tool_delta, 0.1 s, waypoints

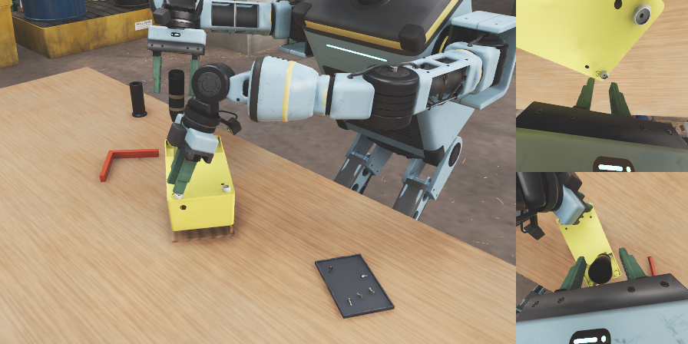R -172 381 987, -8 93 -36, -100 -8 2, 60. L -156 512 830, -38 91 -18, 43 0 -90, 28. Base. Camera 656, 0 51 86, 100 0 0

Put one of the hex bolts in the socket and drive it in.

R500500500 L504500509500500500500 B500500500
